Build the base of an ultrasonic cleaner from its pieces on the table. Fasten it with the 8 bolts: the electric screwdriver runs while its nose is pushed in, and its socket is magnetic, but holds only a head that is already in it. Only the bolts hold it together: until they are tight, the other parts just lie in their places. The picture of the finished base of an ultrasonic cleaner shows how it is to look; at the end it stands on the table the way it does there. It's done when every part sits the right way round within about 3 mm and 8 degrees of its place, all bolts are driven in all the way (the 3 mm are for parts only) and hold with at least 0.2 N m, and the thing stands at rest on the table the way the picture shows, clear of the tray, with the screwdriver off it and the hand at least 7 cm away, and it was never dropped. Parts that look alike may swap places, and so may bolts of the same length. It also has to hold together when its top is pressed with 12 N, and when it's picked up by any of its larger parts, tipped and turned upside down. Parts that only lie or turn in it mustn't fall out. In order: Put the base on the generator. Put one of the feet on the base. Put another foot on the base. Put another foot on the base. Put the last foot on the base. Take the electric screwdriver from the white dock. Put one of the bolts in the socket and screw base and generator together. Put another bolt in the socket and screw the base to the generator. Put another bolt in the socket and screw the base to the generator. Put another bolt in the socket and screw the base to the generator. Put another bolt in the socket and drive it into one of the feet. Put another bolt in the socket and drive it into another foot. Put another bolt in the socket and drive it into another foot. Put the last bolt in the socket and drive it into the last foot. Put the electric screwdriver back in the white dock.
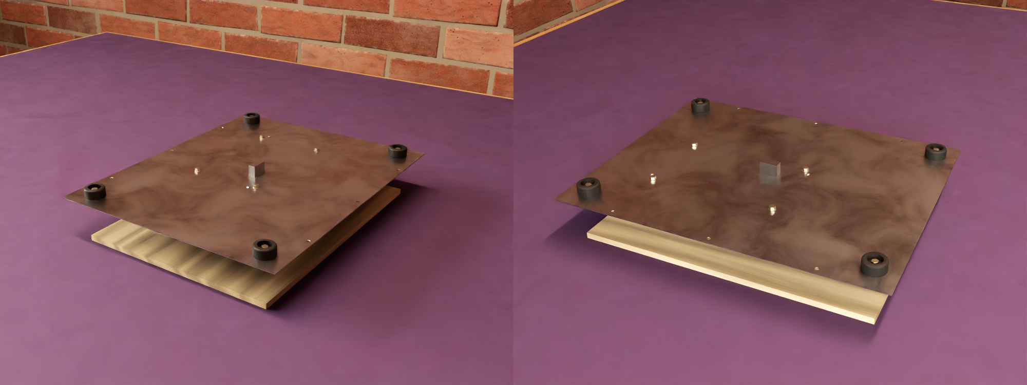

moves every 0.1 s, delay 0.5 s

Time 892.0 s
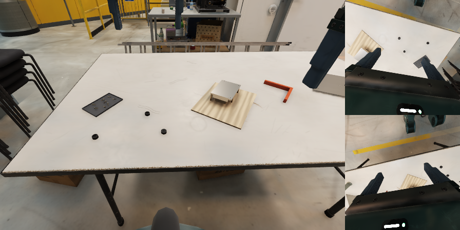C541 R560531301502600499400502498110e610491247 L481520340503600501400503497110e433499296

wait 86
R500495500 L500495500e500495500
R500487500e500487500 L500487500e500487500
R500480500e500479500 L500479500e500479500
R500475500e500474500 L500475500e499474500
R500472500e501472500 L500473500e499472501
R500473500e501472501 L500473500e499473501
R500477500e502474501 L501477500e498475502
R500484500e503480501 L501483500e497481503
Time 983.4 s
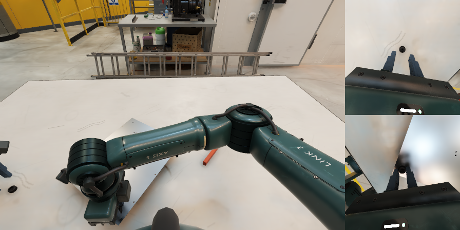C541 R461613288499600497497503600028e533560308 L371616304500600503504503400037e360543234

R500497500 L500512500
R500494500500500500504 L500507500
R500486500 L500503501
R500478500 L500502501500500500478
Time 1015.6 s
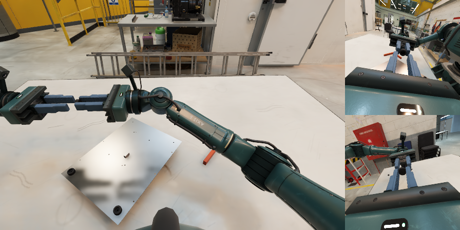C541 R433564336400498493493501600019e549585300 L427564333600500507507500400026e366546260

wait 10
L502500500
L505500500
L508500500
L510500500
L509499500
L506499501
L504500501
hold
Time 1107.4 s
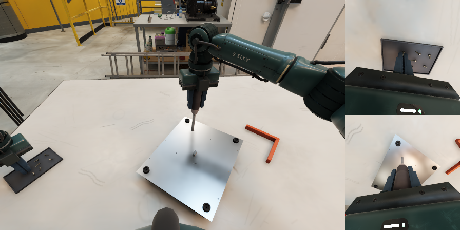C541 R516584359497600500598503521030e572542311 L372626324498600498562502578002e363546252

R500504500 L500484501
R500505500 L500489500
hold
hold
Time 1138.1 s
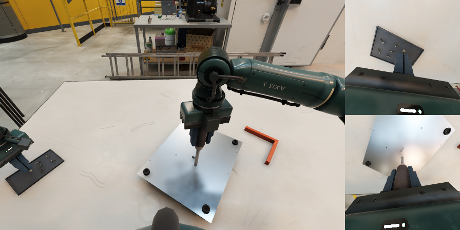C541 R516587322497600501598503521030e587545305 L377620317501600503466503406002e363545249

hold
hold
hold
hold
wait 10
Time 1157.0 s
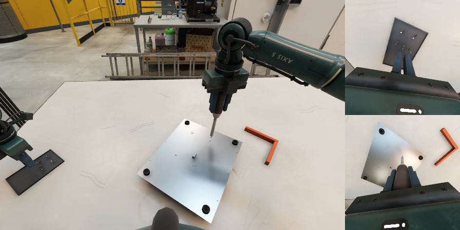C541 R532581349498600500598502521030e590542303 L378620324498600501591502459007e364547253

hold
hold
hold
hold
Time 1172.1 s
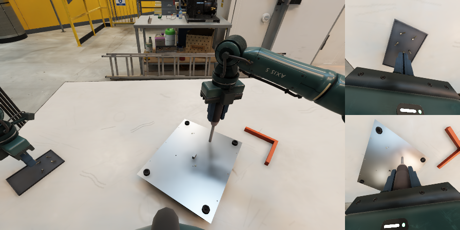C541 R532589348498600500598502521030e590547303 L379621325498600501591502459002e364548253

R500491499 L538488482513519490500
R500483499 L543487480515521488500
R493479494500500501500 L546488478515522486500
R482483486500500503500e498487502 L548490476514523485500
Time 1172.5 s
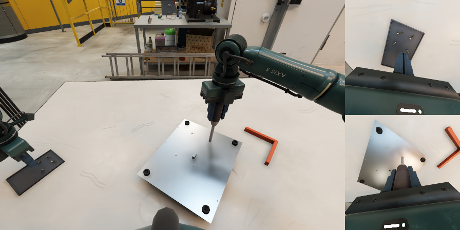C541 R532588348498600500598502521030e590547303 L383619323501600507588502453002e363547249

R470488478500500506500 L548491475512523484500
R463492471499500508500e496496502 L547490475511523483500
R458495466499500509500 L546491477509522482500
R457495465500500509500 L545493479508521483500
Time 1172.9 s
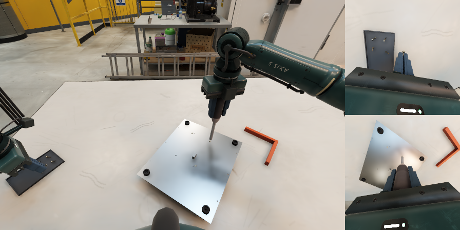C541 R531582347497600500598503521030e589545304 L400614314522595524570502429002e361543235

R457495465499500509500 L542496485506518486500
R457495465499500510500 L539499492503514489500
R457495466499500510500 L537502497502511490500
R457494466500500509500 L535503499501510491500
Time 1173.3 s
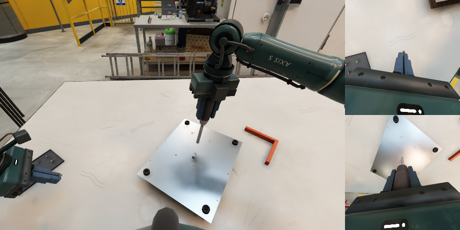C541 R516578335487599500597513521030e587542305 L420609303552581526543502410002e361541226

R457494466500500509500 L534503500501509492500
R457495466499500509500 L534502500502509492500e503509528
R459496467499500509500 L529502500502508493500
R461498470500500508500 L520501500501506495500
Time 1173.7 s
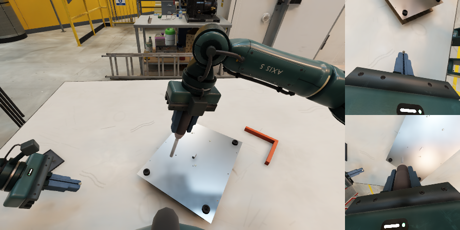C541 R497577320473596499594527520030e581544307 L436608298571569517522502403002e360543232

R471502478500500506500 L512501499500503497500
R483506490
R494507498
L500500500
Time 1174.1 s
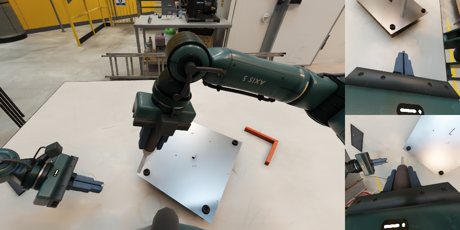C541 R479575306461592499590539520030e570545311 L450610298580560508509502400002e362548244

R500500500500500501500
hold
hold
hold
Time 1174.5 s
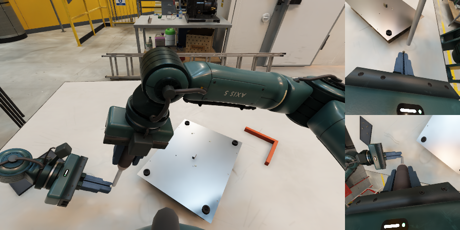C541 R470577300456590499588543520030e563547312 L453610298582557506506502400002e362549246

hold
hold
hold
hold
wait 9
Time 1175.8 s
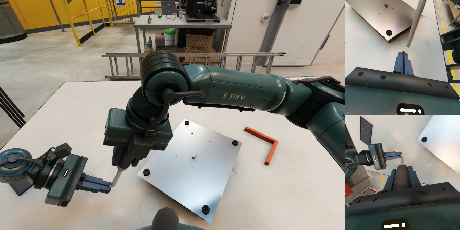C541 R470578300455589499587544520030e564548312 L453610298582558506507502400002e362549246

hold
R500500500
R498502501
R497503503
R496503503
R496503502 L500499500
R497504501
R498504500
R498504500
R498504500
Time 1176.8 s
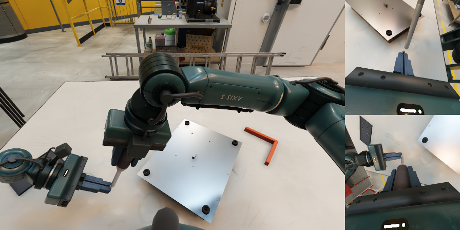C541 R469579301455589498588544520030e563548312 L453610298582558506507502400002e362549246

R497506500 L501499500
R497507500
R497507499
R498506499
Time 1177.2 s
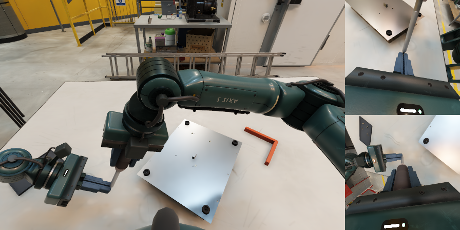C541 R468580301455589499587544520030e562549312 L453610298581558506507502400002e362549246

R499505499
hold
hold
R500502500
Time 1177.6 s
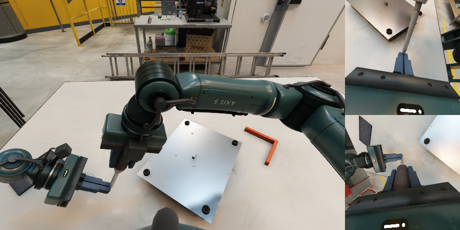C541 R467582301455589499587545520030e562550312 L452611298581558506507502400001e362549246

R501499500
R501498500
R501498500
hold
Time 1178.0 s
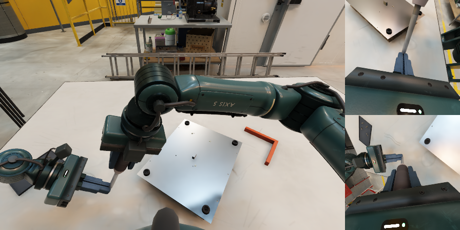C541 R467583301455589499587544520030e561550312 L452611297581558506506502400002e362549246

hold
hold
hold
hold
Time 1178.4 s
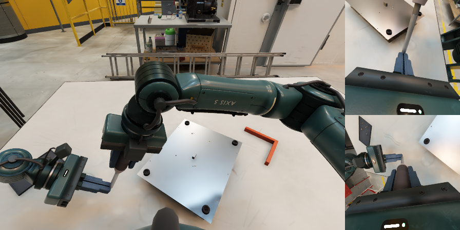C541 R468582301455589499588544520030e562550312 L453610298581558506507502400002e362549246

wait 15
L500500500500500499514
L500500500500500499512
hold
hold
hold
L500500500
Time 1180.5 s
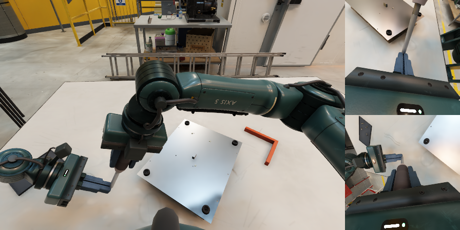C541 R468582301455589499588544520030e562550312 L453610298582557506507502400005e362549246

L499500500
L495498500
R501498500 L487497500500499501500
R502495500 L475496500499496505500
R506492503500500499500 L464496500499492509503
R516491512500500495500 L455498501498488513500
R525492522500500491500 L450501503497485516495
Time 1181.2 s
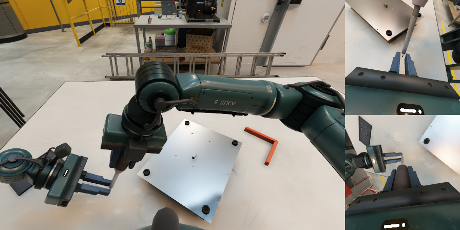C541 R468582301455589499587544520030e562550312 L453610298582557506506502400014e362549246

R531495530501500488500 L449502508495484517500
R533497534501500487500 L449504515494484517500
R535498536501500486500 L449506521493484516505
R535498536501500485500 L451507525493484516500
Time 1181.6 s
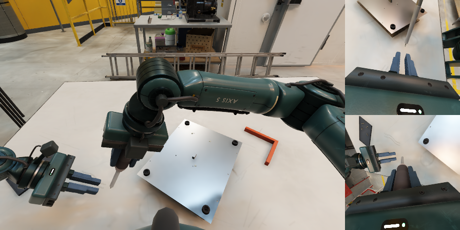C541 R470580302457590498588543520030e564548312 L441609298575565512515502401017e361544235

R534499535501500486500 L453507526492483516500
R532500532500500487500 L453507526491483516500
R525506525500500490500 L453506526490484515500
R515510516501500494500 L453505526489484515500
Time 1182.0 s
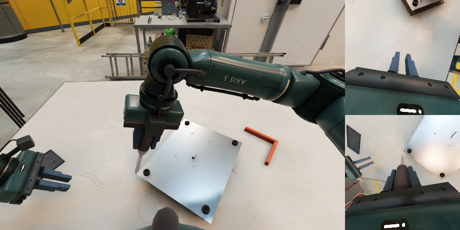C541 R483578315473596499594526520030e568542311 L419610303553582522538501407017e361542229

R507511507501500497500 L453505525488484514500e505505534
R502509502 L455505524488484513500
L462509520490486511500
R500502499 L471512515492489509500
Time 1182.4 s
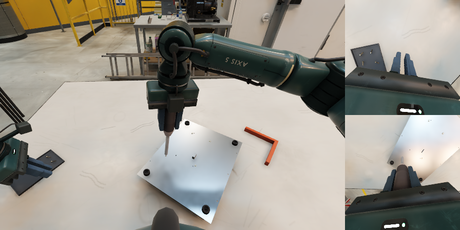C541 R497578330493600499598507521030e569538311 L399613314527594521559501419012e361544237

L484513508495494505500
L494512503e502500508
L499507500
L500501500
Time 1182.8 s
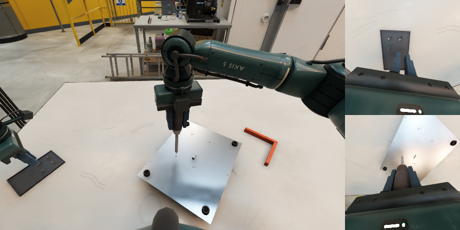C541 R500583333497600500598502521030e570540311 L380616325505600507577501436012e363548252

hold
hold
hold
hold
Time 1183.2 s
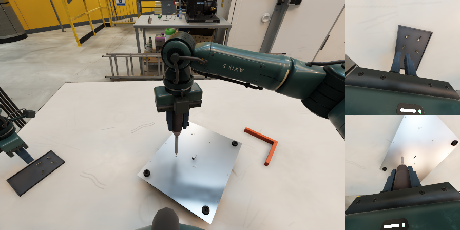C541 R500582332497600500598503521030e570540311 L373620329498600501581502442012e365547257

hold
hold
hold
hold
hold
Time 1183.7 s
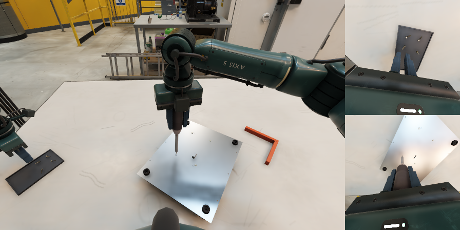C541 R500582332497600500598503521030e570539311 L374620329498600502581502442012e365547257

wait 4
R499501500
R499503500
R499505500
R500504500
R500504500
R500504500
R500503500
R500502500
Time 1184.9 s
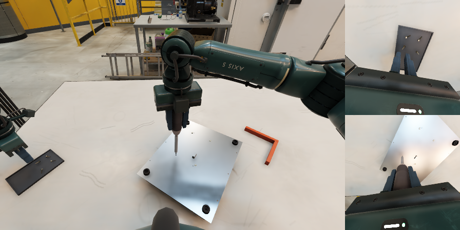C541 R500583332497600500598503521030e570540311 L374620329498600502581502442012e365547257

R500501500
R500501500
R500501500
hold
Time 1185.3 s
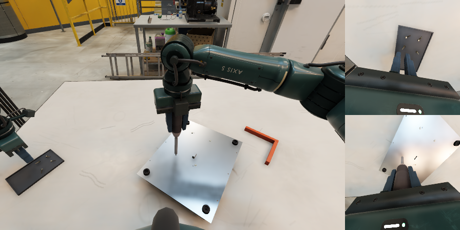C541 R500585332497600500598502521030e570541311 L374620329498600502581502442012e365547257

R500500500
R500501500
hold
hold
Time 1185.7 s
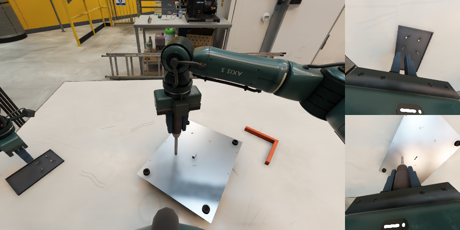C541 R500586332497600500598503521030e570541311 L374620329498600502581502442012e365547257

hold
hold
hold
hold
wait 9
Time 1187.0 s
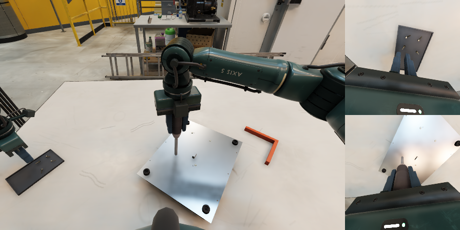C541 R500586333497600500598503521030e570542311 L374620329498600502581502442012e365547257

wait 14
R500502500 L500503500
R500503500 L501508501
R500505500 L501513501
R500505500 L501516501
R500505500 L501516501
R500505500 L500513500500500501500
R500505500 L500509500
L500505500
L500503501
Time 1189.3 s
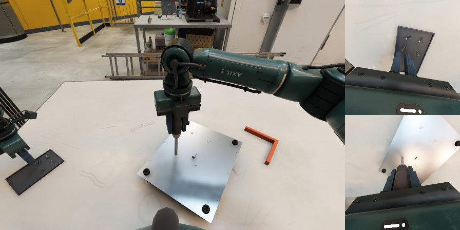C541 R500587333497600500598502521030e570542311 L374624329498600502581502442012e366548258

hold
L500502501500500500488
hold
hold
